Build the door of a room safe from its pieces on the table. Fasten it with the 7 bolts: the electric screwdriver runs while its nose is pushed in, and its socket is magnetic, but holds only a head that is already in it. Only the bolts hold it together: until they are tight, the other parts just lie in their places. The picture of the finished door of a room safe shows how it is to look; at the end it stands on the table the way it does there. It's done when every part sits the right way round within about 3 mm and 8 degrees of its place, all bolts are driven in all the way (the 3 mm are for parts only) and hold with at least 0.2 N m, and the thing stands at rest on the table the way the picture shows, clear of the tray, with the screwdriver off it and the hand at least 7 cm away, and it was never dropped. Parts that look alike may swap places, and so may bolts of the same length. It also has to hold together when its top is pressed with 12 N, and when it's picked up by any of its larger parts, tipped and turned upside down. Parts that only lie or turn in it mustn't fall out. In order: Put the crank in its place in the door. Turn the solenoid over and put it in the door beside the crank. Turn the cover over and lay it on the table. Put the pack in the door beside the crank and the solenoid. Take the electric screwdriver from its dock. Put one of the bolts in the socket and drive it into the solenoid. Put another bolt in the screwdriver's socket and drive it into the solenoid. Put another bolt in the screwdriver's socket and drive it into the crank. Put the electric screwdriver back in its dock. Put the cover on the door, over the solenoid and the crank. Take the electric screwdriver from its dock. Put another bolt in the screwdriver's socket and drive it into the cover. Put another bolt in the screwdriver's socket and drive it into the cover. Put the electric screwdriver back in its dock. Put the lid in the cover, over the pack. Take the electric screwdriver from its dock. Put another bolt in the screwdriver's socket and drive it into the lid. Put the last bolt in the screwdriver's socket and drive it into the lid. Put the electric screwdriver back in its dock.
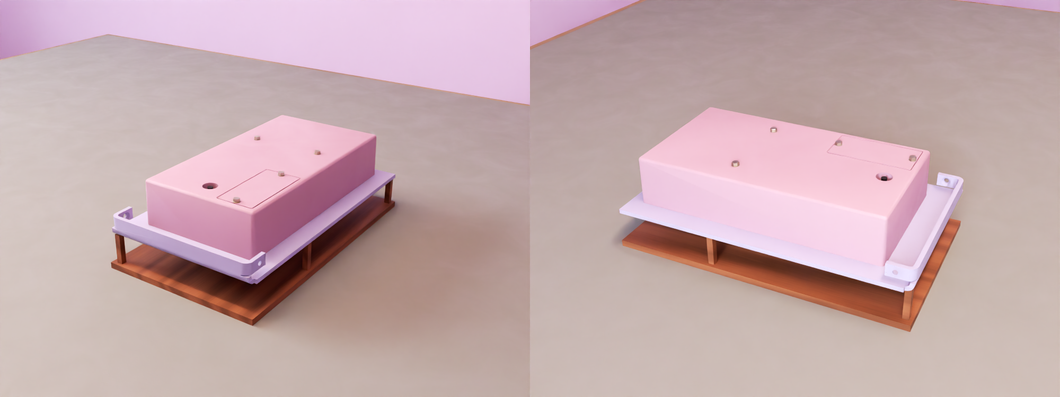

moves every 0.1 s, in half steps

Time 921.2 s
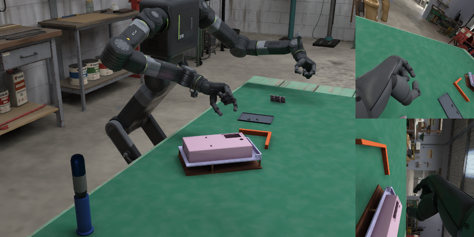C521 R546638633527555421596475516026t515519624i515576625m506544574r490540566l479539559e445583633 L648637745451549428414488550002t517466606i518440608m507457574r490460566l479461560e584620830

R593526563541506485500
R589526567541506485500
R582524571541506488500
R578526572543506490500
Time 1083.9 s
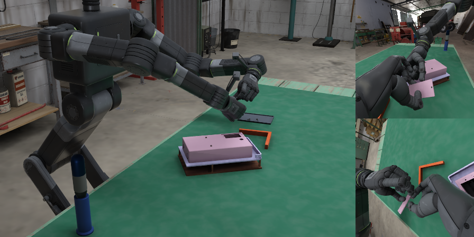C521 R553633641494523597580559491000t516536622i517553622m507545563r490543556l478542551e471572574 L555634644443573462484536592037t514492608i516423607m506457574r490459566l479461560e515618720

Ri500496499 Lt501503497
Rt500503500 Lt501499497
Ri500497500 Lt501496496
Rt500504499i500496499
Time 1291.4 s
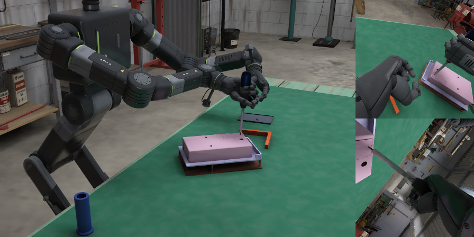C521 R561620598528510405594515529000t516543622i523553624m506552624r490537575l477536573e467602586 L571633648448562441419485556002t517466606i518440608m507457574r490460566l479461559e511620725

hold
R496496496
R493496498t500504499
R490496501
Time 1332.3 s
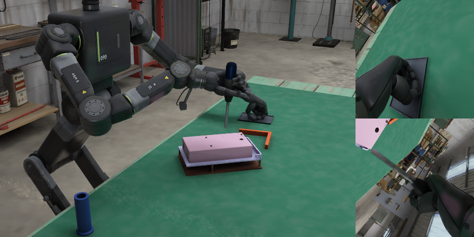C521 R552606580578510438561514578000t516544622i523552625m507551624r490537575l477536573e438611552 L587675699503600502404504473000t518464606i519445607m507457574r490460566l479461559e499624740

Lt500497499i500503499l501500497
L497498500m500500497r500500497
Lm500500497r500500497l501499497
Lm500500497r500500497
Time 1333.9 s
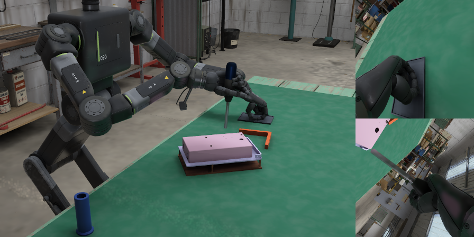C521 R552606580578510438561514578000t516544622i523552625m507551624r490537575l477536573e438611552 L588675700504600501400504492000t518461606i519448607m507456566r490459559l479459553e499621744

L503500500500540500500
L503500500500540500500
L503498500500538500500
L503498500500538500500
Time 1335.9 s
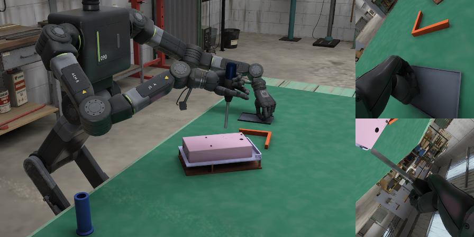C521 R552606580578510438561514578000t516544622i523552625m507551624r490537575l477536573e437611552 L595675699502600496465504594000t518461606i519448607m507456566r490459559l479459553e515610734

L500498500501520499500
L499498499500510500500
L497498500
hold
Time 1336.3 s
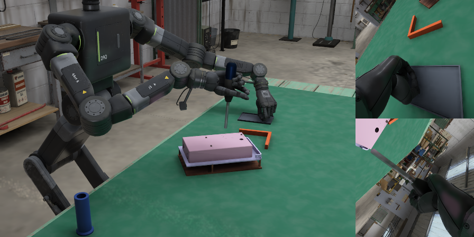C521 R552606580578510438561514578000t516544622i523552625m507551624r490537575l477536573e437611552 L595675699502600496474504596000t518461605i519448607m507456566r490459559l479459553e518608730

hold
Le493520479
Lt500499500
Li500501500
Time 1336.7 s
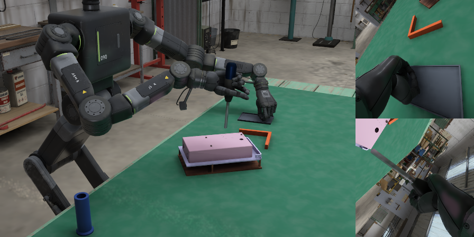C521 R552606580578510438561514578000t516544622i523552625m507551624r490537575l477536573e437611552 L595675699502600495474505596000t518461605i519448607m507456566r490459559l479459553e517611728

Lt500501500i500499500
Lt500502500i500498500
Lt500503500i500497500
L497498500t500503500i499497500
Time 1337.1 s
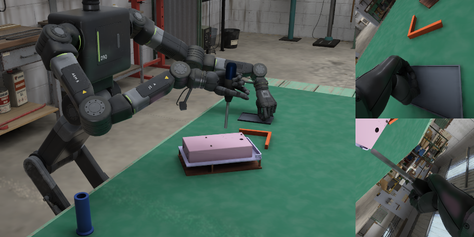C521 R552606580578510438561514578000t516544622i523552625m507551624r490537575l477536573e437611552 L595675699502600496474504596000t517463606i519447607m507456566r490459559l479459553e517611728

Lt500503500i499495501
Lt500501500
Ri499496498 Li499496501
Li499497501
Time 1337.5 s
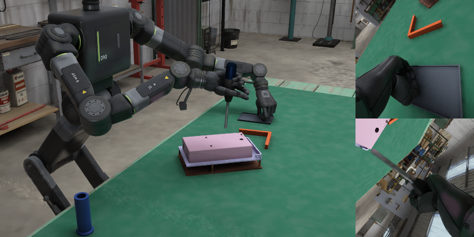C521 R552606580578510438561514578000t516544622i523552625m507551624r490537575l477536573e437611552 L595675699502600496474504596000t517465606i519444607m507456566r490459559l479459553e517611728

Rt501507498i499496499
hold
Rt501506498
Ri499494498m499497499
hold
hold
Li499499501
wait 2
L497490500i499499502
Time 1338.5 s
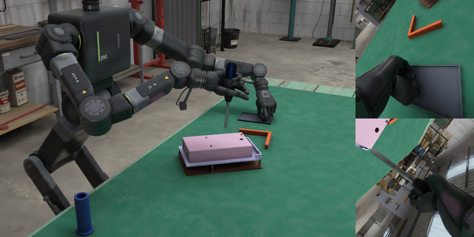C521 R552606580578510438561514578000t516544622i524553626m506551624r490537575l477536573e437611552 L595675699502600496474504596001t517465606i518442607m507456566r490459559l479459553e517611728

L496482501
L496480501499486499500i500498500m500500501r500500501l500500501
L494484500496470498500i500499499m500501504r500500502l500500502
L494488500492452497500m499500505r500500504l500500503
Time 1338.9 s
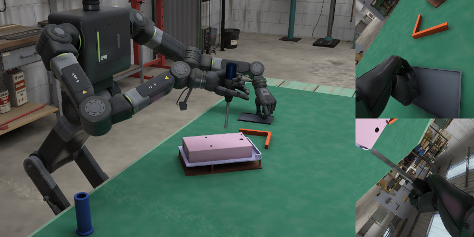C521 R552606580578510438561514578000t516544622i524553626m506551624r490537575l477536573e437611552 L595673699503600495462506592002t517465606i518440608m507456569r490459561l478459555e513613732

L494488503489438497500t500501501m499500506l500500503
L493490501487430495500m500500502r500500503
L494490500487430495500m500500502r500500502l500500502
L493490498486430497500m500500502r500500502
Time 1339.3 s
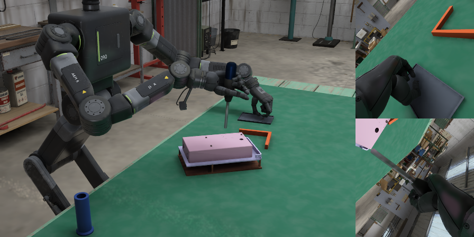C521 R552606580578510438561514578000t516544622i524553626m506551624r490537575l477536573e437611552 L594671700509599490425514565003t517466606i518440608m506456572r490459564l478459558e502620743

L494492500486428497500
L493494501486428497500r500501501l501501501
L493494498486430497500r500501501
L493492496487428495500e456560454
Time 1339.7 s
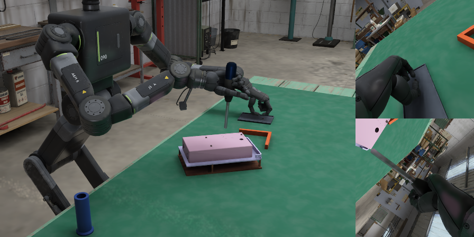C521 R552606580578510438561514578000t516544622i524553626m506551624r490537575l477536573e437611552 L593670700517598486404520522003t517466607i518440608m506456574r490460566l479460559e492626745

L493494496487428495500l500501501
L492496497489428497500
L490496498487428498500
Rt502506498 L492494497487428498500
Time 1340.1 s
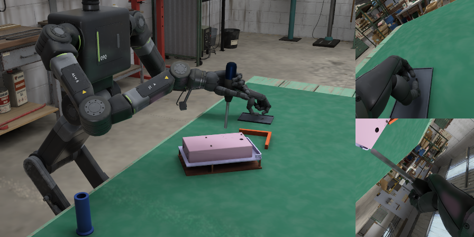C521 R552606580578510438561514578000t516544622i524553626m506551624r490537575l477536573e437611552 L592669700526596488406522473003t517466607i518440608m506456574r490460566l478461560e485637731

L492494497487426498500
L493496496489428497500
L492496494489428497500
L490496493490430498500e517498428
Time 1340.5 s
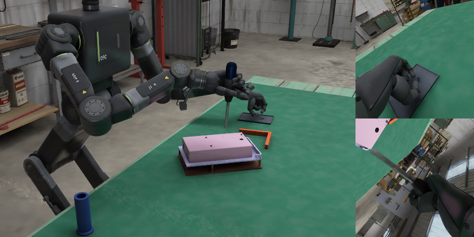C521 R552606580578510438561514578000t517544622i524553626m506551624r490537575l477536573e438611552 L590669700532594494430519431003t517466607i518440608m506456574r490460566l478461560e483643712

L492494494489428500500e534488448
L492494494487428498500e543480461
L492496494487428498500e547476463
L492494494487428498500e552470464
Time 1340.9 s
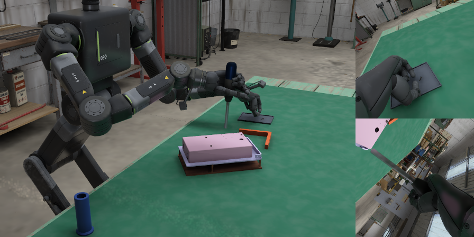C521 R552606580578510438561514578000t517544622i524553626m506551624r490537575l477536573e438611552 L589669699535594501465514407003t517466607i518440608m506456574r490460566l478461560e489640703

L493492496487430498500e555466464
L493490496487432498500
L492492497490436498500
L492494497492448500500
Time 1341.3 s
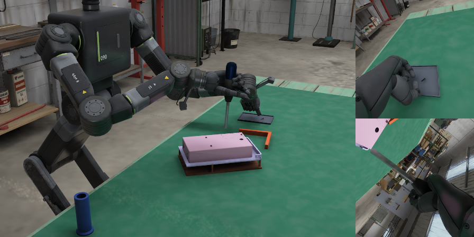C521 R552606580578510438561514578000t517544622i524553626m506551624r490537575l477536573e438611552 L587668698534594510516505401003t517466607i518440608m506456574r490460566l478461560e499633695

L494494497494464500500
L496494498496480498500
L497496500
hold
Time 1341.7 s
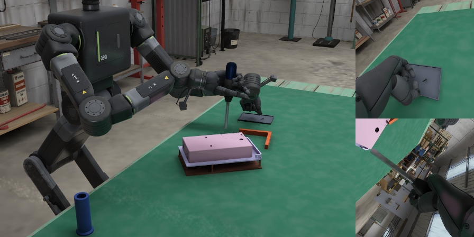C521 R552606580578510438561514578000t517544622i524553626m506551624r490537575l477536573e437611552 L587667698533594512528503404003t517466607i518440608m506456574r490460566l478461560e502630691

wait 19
Rt502507497
hold
L500498500
Rt502506498 L506506503
L513516505500498500500
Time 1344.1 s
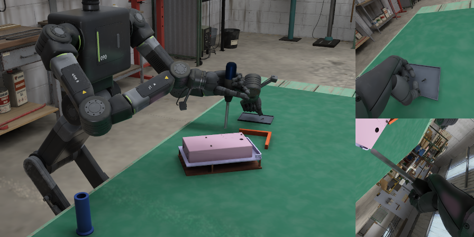C521 R552606580578510438561514578000t517544622i524553626m506551624r490537575l477536573e437611552 L588668698533594512528503404003t517466607i518440608m506456574r490460566l478461560e502630691

L521526508
L522532509500496500500
L514528506
L503520503
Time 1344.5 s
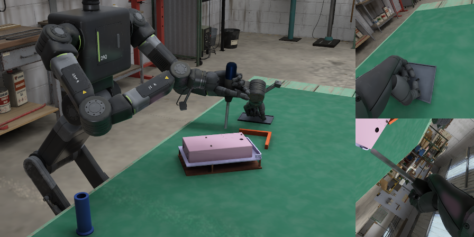C521 R552607580578510438561514578000t517544622i524553626m506551624r490537575l477536573e437611552 L592674699532594513530503405003t517466607i518440608m506456574r490460566l478461560e507626690

hold
L497500500
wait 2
L497498500
hold
L497500500
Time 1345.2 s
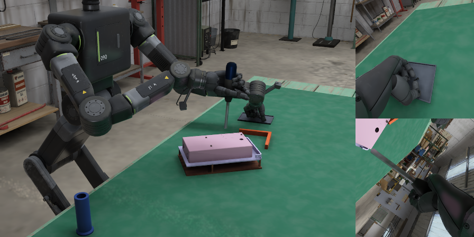C521 R552606580578510438561514578000t517544622i524553626m506551624r490537575l477536573e437611552 L592675700532594513530503405003t517466606i518440608m506456574r490460566l478461560e507626690

L497502500
L497504500
hold
hold
hold
L497504500
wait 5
Lt500497501i501504501
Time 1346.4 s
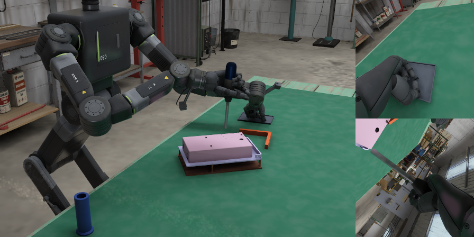C521 R552606580578510438561514578000t517544622i524553626m506551624r490537575l477536573e438611552 L592676699533594513530503405002t518465606i518440608m506456574r490460566l478461560e507626690

Lt500496501
Li500505500
L497506503i500505500
Lt499499500i500505500
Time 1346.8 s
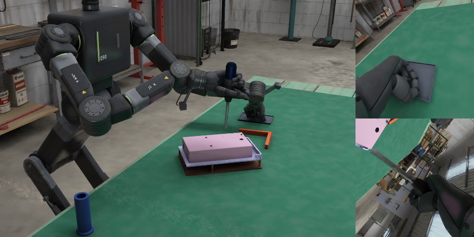C521 R552606580578510438561514578000t517544622i524553626m506551624r490537575l477536573e438611552 L592676699533594513530503405000t518462606i519445608m506456574r490460566l478461560e507626690

L497504503t499499500
Lt499497500
Lt500501500
L496506501t500499499i501503499m500500499r500500499l501500499
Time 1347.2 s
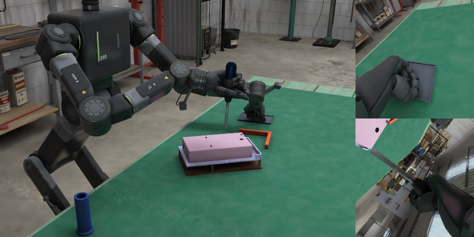C521 R552606580578510438561514578000t517544622i524553626m506551624r490537575l477536573e438611552 L592676699533594513530503405000t518461606i519448608m506456574r490460566l478461560e507626690

Lt500498498i501504498m500500497r500500497l501500497
L497504500
Lm500500497r500500497
L497504500m500500497r500500497l501500497
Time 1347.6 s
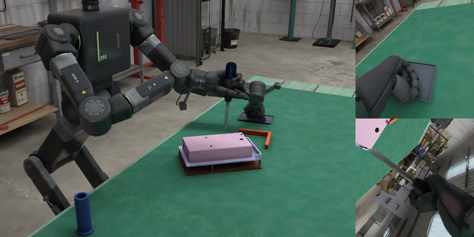C521 R552606580578510438561514578000t517544622i524553626m506551624r490537575l477536573e438611552 L592676700533594513530503405000t518462606i520449607m506456571r490460563l479461557e507626690

Lt500497499m500500497
Lm500500497r500500497
Lm500500497r500499497l500499498
Lm500500497
hold
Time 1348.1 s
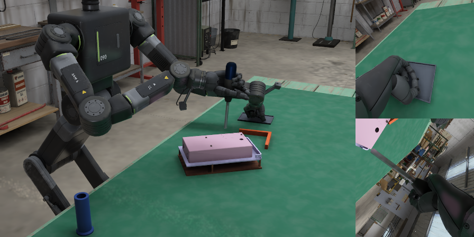C521 R552606580578510438561514578000t517544622i524553626m506551624r490537575l477536573e438611552 L592676700533594513530503405000t518462606i520449607m506456566r490459559l479460553e507626690

Lm500499498r500499499l500499499
Le496500487
Lt500495498i500504498r500498499
L497502500t501491496i501508496m500500501
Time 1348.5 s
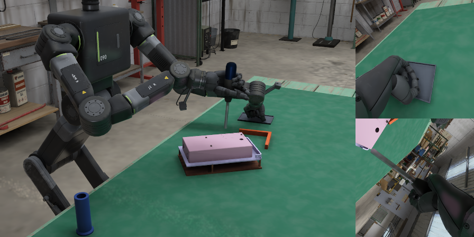C521 R552606580578510438561514578000t517544622i524553626m506551624r490537575l477536573e437611552 L592676700533594513530503405000t518462606i519449607m506455564r490458558l479459552e506626688

L496500501t502486493i503512492m500501500
L496496501t502486492m500500499r500500499l500499499
L496494501t501485492i502513491r499500499
L497488500
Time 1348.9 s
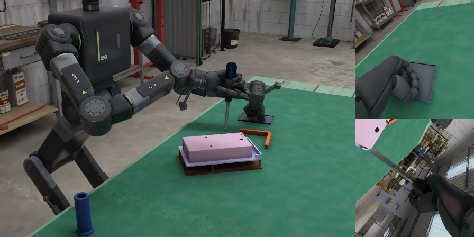C521 R552607580578510438561514578000t517544622i524553626m506551624r490537575l477536573e438611552 L592676700532594513530503405000t518461606i519449608m506455564r490458557l478458552e506626688

L497482500t502486491m500500499r500499499
L497482500i503514490r500499499
L497486500
L500490500
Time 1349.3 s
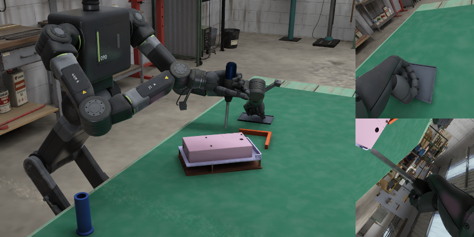C521 R552606580578510438561514578000t517544622i524553626m506551624r490537575l477536573e438611552 L591673700532594513530503405000t518461606i519449608m506455563r490457556l478458551e506626688

hold
hold
hold
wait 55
R499490501 L497490500
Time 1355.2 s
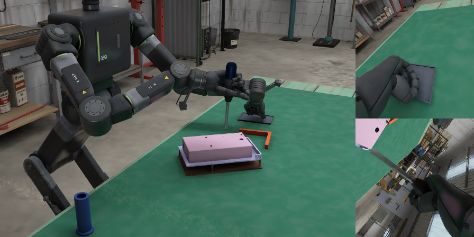C521 R552606580578510438561514578000t517544622i524553626m506551624r490537575l477536573e437611552 L592673700532594513530503405000t518461606i519449608m506455563r490457556l478458551e506626688

R498480504504502502500 L496480498499504499500
R500458511510506499500 L493466493496516498500
R502436520517512498500 L489454483489534497500
R505414531524516496500 L486446474485552495500t503486491
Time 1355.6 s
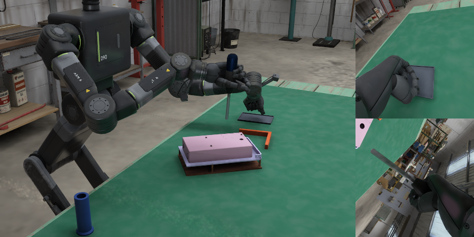C521 R553598582574514435565507576000t517544622i524553626m506551624r490537575l477536573e441610554 L591666697535594503515498401000t518461606i519449608m506455563r490457556l478458551e502630690

R505402540531522495500 L485444470482562493500e454544550
R505416548534522495500 L487452466482568493500e466534574
R506442555531520495500 L487458463479570492500
R510486557530520496500 L487466460478572494500e475520563
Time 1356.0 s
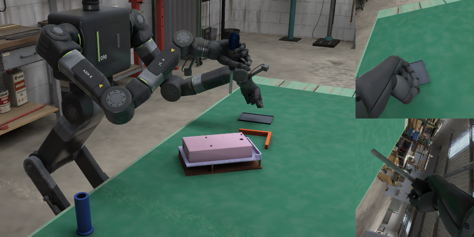C521 R554585592566526429575490566000t517544622i524553626m506551624r490537575l477536573e453607564 L588657690534591475470486406000t518461606i519449608m506455563r490457556l478458551e494637701

R512524555531522495500 L485468461478572494500
R509562550537526495500 L487470463479572492500
R505586543541528494500e498550571 L488472462479572492500e492500555
R503598535544530494500e495532544 L488474459479572492500e502492559
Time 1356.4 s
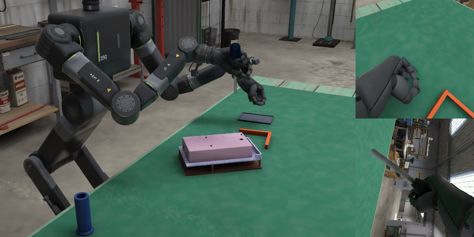C521 R556598602554542427584473547000t517544622i524553626m506551624r490537575l477536573e456615579 L586652681519584450429477434000t518461606i519449608m506455563r490457556l478458551e491639711

R506600530541528494500e500512520 L487478457478570494500
R508598526538526494500e505498509 L484478454478572494500
R508596523536524494500e508492503 L484480454478570494500
R509586521528518495500e511488506 L484480452478572494500
